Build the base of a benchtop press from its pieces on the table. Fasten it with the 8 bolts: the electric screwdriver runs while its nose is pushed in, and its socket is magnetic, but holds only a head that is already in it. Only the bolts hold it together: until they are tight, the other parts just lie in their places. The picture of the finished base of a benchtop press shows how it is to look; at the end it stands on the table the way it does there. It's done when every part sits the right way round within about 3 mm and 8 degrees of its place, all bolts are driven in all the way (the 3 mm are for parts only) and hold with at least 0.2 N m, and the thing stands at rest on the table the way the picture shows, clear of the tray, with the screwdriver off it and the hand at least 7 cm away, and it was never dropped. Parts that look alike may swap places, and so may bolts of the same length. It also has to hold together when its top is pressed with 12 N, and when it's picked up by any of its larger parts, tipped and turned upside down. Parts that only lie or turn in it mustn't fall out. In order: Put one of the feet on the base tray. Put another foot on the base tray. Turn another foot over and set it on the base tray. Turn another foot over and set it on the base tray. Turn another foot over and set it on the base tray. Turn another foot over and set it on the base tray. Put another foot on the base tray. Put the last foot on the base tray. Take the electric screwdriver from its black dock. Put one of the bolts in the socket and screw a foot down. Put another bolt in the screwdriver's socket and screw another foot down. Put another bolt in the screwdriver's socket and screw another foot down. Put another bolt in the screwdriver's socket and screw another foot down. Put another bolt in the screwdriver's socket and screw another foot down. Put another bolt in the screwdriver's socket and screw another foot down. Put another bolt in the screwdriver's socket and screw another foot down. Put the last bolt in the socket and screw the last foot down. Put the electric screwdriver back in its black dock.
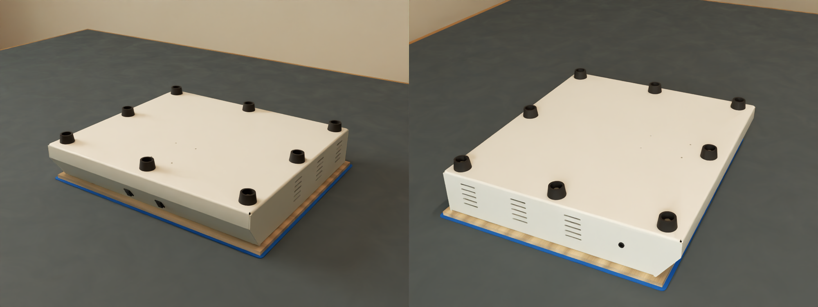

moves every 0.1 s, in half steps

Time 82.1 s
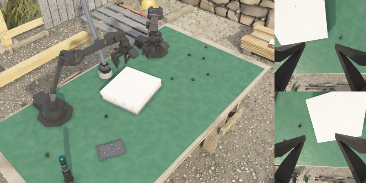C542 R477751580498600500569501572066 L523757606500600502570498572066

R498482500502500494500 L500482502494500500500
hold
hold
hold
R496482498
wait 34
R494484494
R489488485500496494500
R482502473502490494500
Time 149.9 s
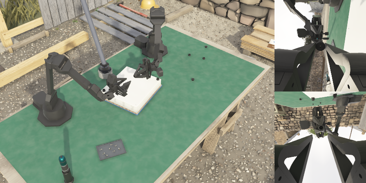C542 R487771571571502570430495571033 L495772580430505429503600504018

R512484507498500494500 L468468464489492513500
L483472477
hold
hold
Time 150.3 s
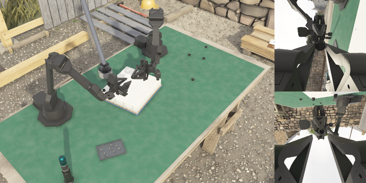C542 R487771572571502570430495571033 L492772577432501427499600503018

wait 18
R506482504
R508482506
R511484513
R517484521
R522484527
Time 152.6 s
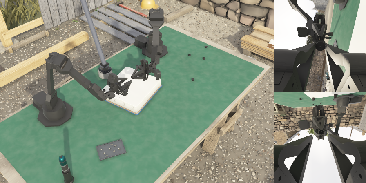C542 R488771573571502570430495571033 L492772577432501427499600503018

R524482531
R524482529
R525480525
R521480519
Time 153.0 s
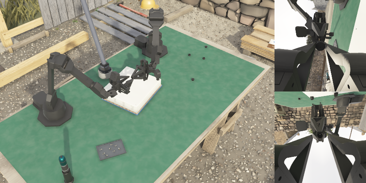C542 R491771577571502570430495571033 L492772577432501427499600503018

R519480515
hold
hold
hold
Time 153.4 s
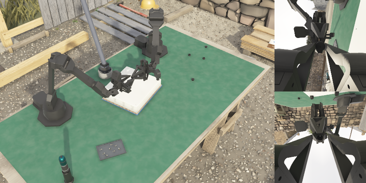C542 R492771578571502570430496571033 L492772577432501427499600503018

R508482504500500494479
hold
hold
R506480504
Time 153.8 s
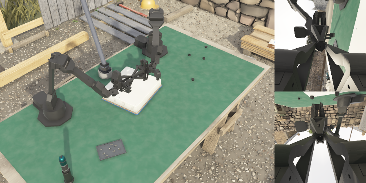C542 R493771578572502570430495572020 L492772577432501427499600503018

hold
hold
hold
hold
hold
hold
hold
hold
hold
hold
hold
hold
L496476496
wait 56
R504480502 L494476496494502502516
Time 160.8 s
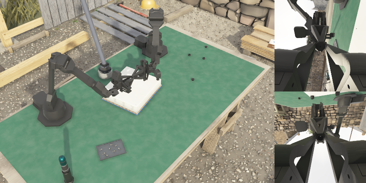C542 R493771578572502570430496572019 L492772577432501426499600502018

R506480498500500494500
R506482496
hold
L500470500494500502500
R508480494502502496490 L506464504492498502500
